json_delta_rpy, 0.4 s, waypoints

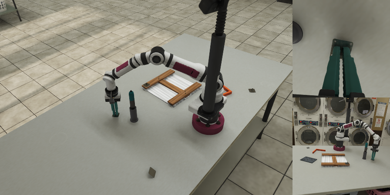R 426 300 43, 0 0 -100, 73 68 0, 5. Camera -442 906 975, 55 -55 -62, -73 -68 -5

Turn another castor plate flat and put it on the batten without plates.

{"arm": {"position": {"x": 41.7, "y": -150.4, "z": 21.8}, "rotation": {"roll": -0.3, "pitch": 0.0, "yaw": 10.5}, "grip": 0.00}}
